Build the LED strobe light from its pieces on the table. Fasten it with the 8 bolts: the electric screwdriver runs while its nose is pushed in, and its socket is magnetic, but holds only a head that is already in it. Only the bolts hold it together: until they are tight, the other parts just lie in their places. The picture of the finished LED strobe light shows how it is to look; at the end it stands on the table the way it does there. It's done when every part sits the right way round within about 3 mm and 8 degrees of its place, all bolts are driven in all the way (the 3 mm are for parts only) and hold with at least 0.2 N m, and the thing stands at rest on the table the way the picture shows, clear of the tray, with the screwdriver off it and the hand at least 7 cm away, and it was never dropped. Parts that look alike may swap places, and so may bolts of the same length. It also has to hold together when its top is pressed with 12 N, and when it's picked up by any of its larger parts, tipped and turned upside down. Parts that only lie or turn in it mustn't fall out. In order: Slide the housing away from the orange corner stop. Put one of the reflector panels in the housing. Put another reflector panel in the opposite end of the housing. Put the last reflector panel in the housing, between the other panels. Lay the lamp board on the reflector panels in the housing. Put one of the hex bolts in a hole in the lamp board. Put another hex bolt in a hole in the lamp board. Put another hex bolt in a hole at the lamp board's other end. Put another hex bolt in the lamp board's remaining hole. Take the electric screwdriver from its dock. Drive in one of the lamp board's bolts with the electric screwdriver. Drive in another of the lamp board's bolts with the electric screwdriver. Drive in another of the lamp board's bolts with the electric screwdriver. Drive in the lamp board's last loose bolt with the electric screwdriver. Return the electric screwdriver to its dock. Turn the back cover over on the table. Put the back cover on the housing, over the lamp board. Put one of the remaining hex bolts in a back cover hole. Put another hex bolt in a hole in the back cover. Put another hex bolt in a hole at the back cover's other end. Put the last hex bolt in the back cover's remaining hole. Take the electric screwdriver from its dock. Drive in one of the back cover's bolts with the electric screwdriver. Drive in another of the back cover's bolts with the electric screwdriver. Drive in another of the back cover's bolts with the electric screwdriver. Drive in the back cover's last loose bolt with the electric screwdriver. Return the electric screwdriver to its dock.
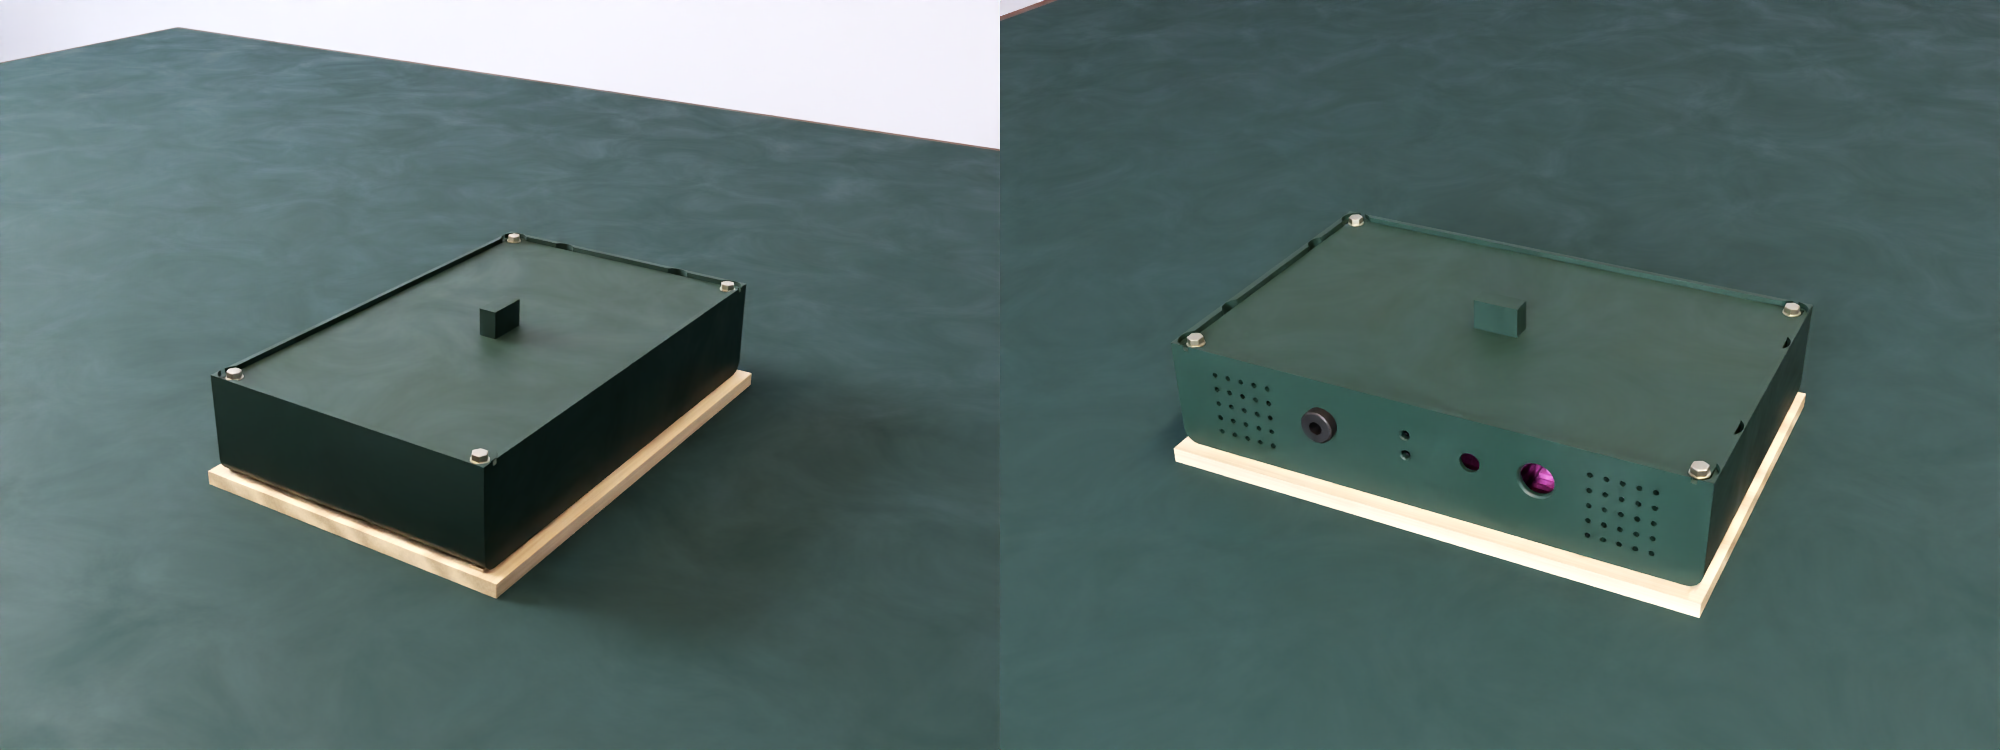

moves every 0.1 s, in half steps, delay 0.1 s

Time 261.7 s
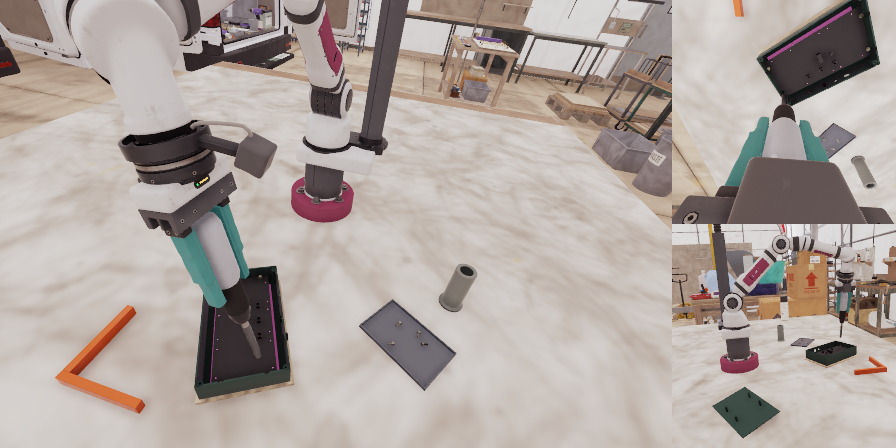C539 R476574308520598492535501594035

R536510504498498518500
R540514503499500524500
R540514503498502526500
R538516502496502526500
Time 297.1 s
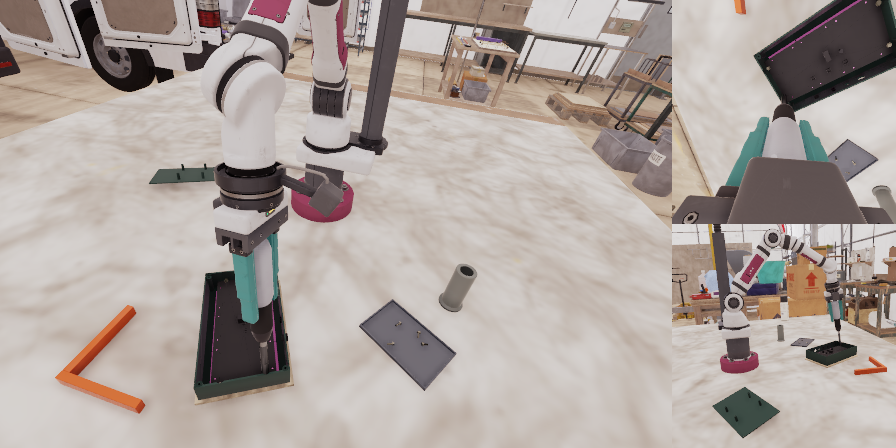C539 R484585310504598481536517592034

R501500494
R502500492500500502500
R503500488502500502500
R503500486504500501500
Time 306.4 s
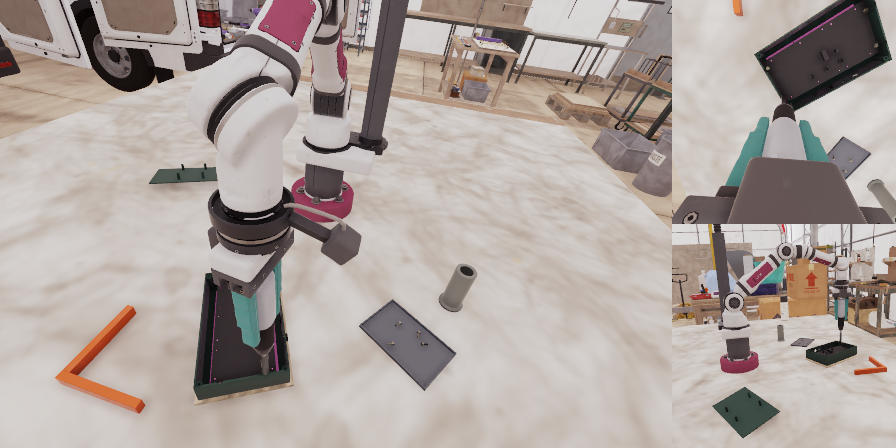C539 R485585304499600500536500593034

hold
R500498500
hold
R500498502
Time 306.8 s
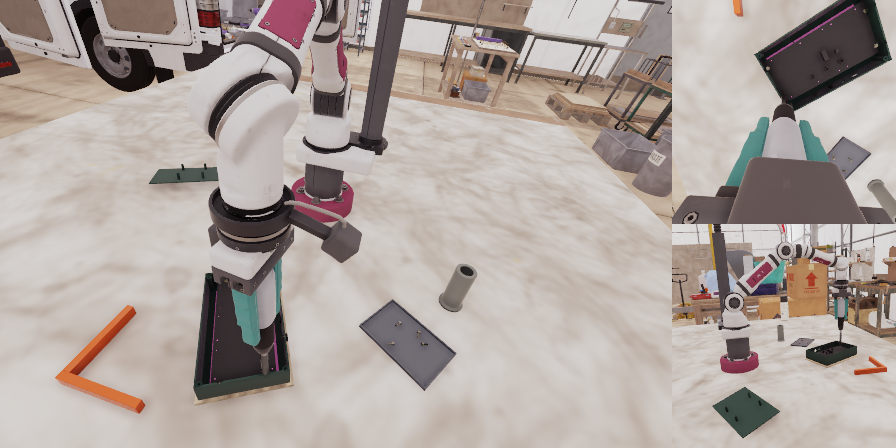C539 R485584304499600500536500593034

R499498504
R499498504
R499498504
R499500504
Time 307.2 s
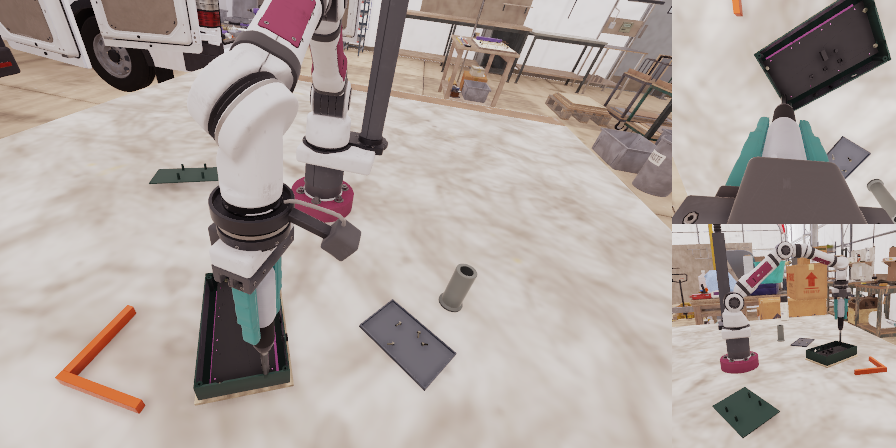C539 R485584304500600500536500593034

R499500504
hold
R500500502
hold
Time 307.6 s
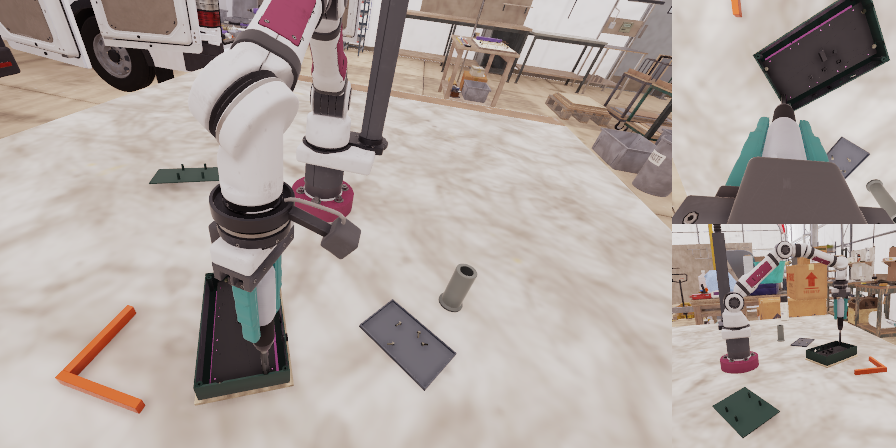C539 R485584305499600500536500593034

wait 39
R500498502
R498494502
R494488501500500500500
R489480504498500498500
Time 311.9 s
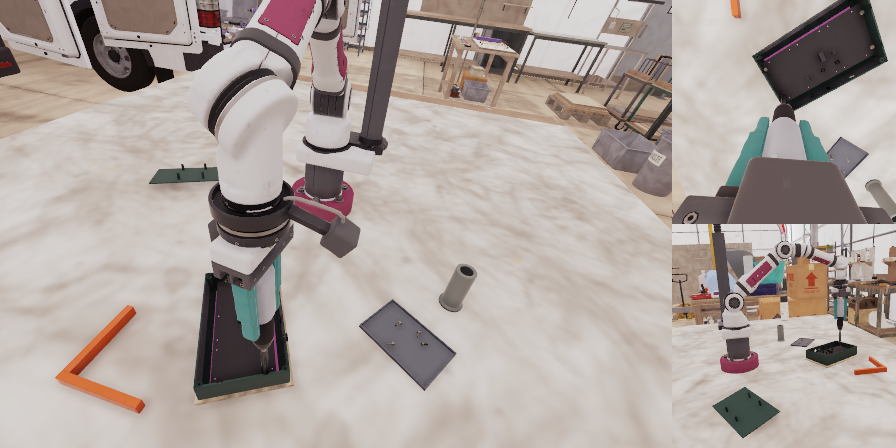C539 R485584305499600500536500593034

R482474506496500491500
R474472507493500484500
R468470507492500480500
R467470509492500480500
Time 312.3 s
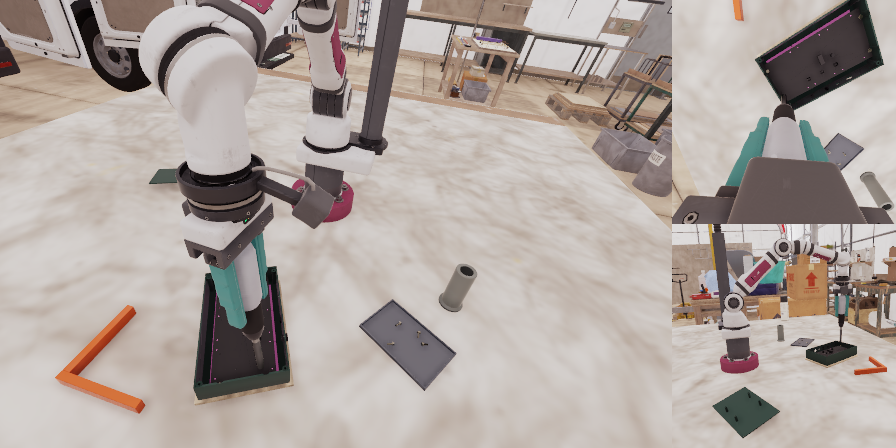C539 R480579306507600497536500593034

R474472508494500482500
R485480505495500487500
R491488502
R496494501498500498500
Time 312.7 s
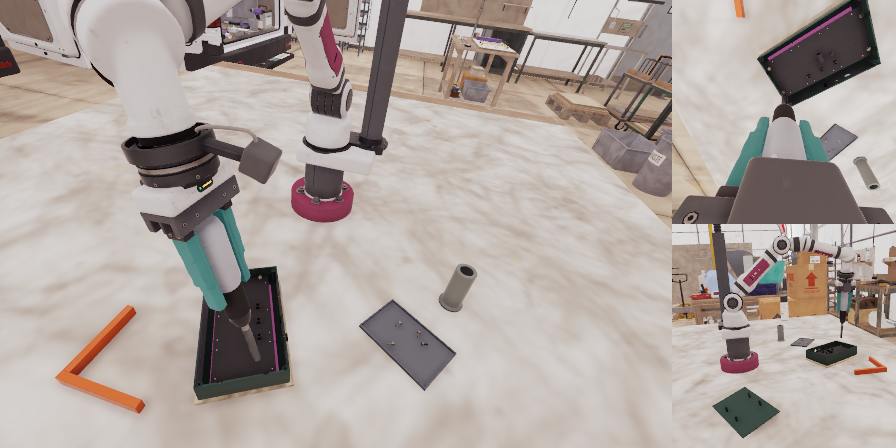C539 R476574307519598492536500593034

hold
hold
hold
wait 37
R506500501500498502500
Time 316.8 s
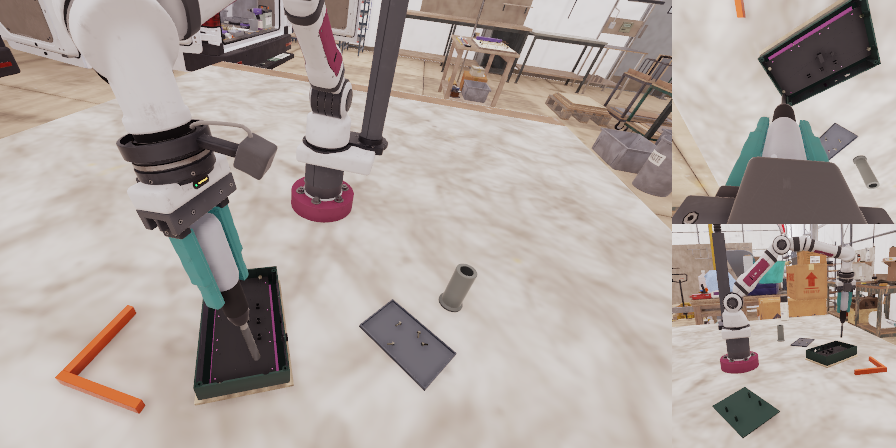C539 R476574307520598492536500593034

R517504506501498506500
R531508509499500514500
R541512509499500522500
R544514506498500526500
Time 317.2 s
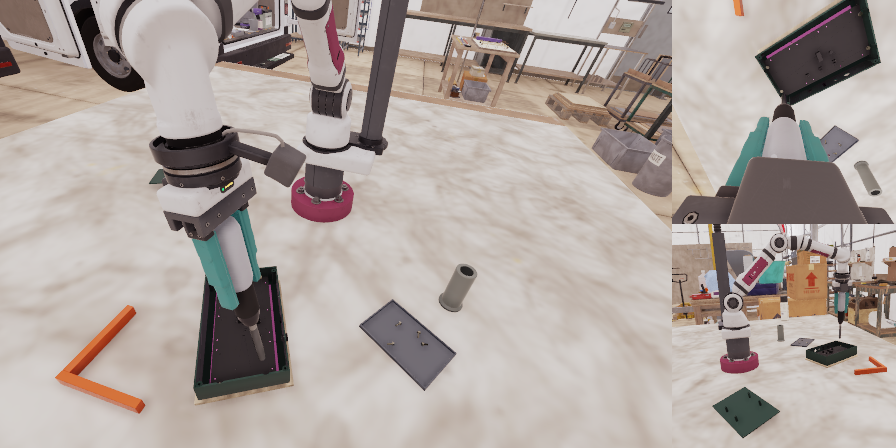C539 R480575309512599491535504593034

R544514504496500528500
R540514503496502528500
R536520502496502526500
R527520500496502520500
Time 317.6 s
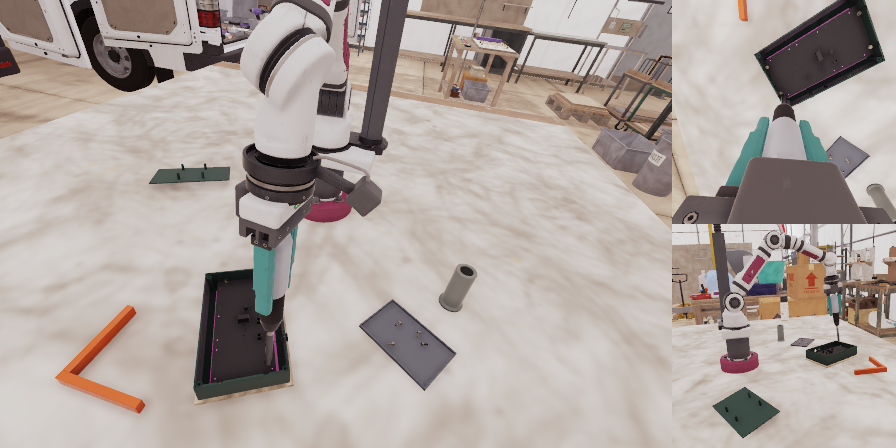C539 R490580309489599489534514593034

R511524498497502512500
R501522496
R497516495
R499506496
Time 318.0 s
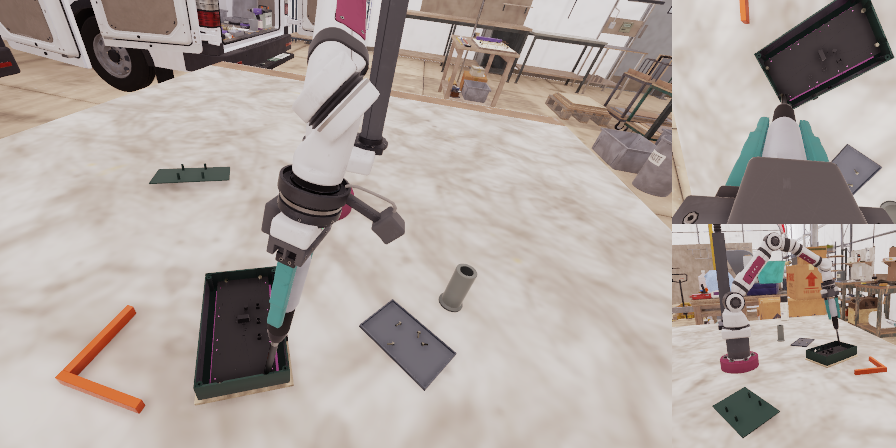C539 R491584309484598488534517592034

R500502498
R500500498
R498500498
R499500496
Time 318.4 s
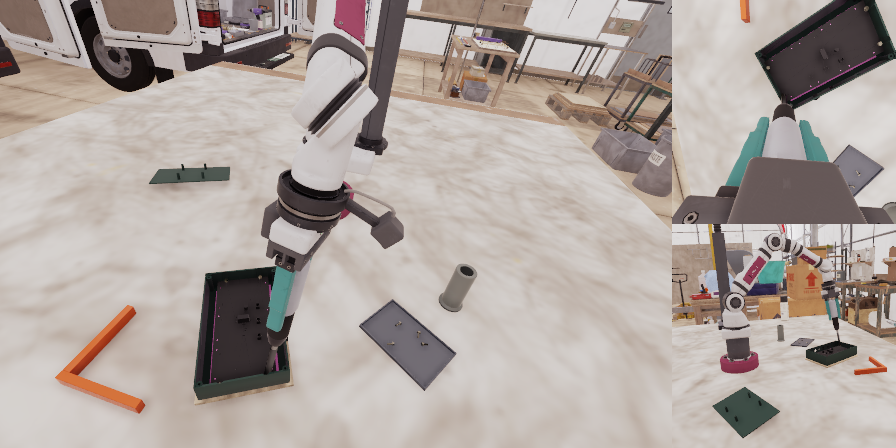C539 R491585308484598488534517592034

R499500496502500500500
R498500498
R498500498502500500500
R498500498
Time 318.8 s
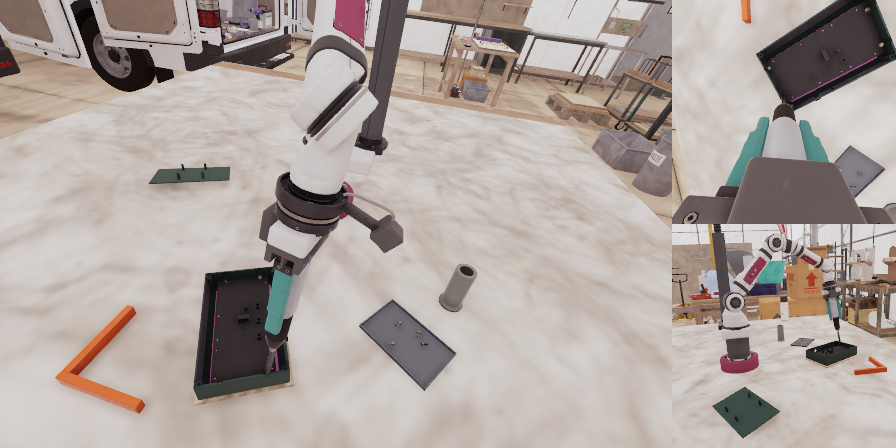C539 R490585307484598489534516593034

R497500497502500500500
hold
R497500497502500502500
hold
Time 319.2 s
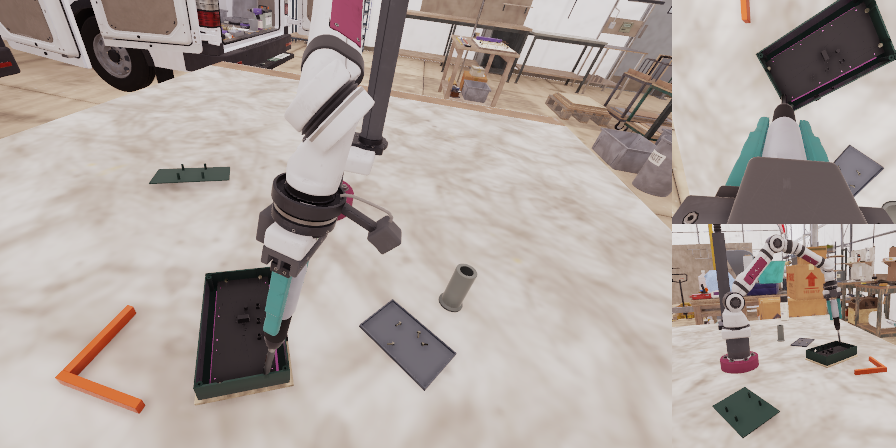C539 R490585307485598490534515593034

hold
R496500499
hold
hold
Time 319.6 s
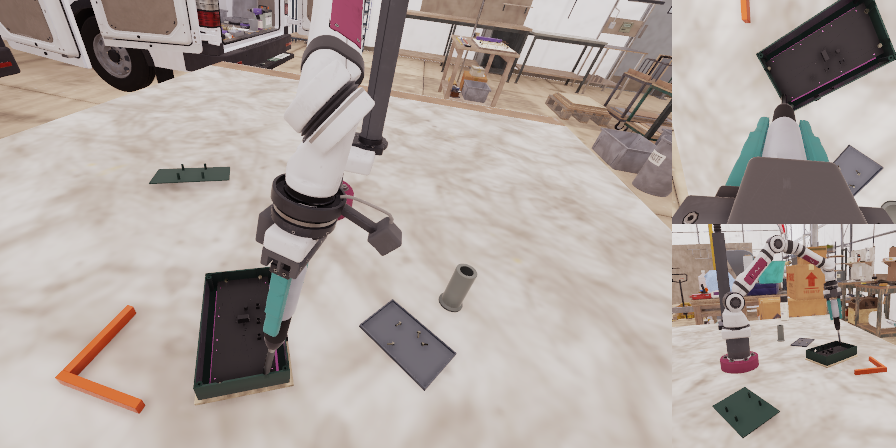C539 R490585307485598491534514593034

hold
hold
hold
hold
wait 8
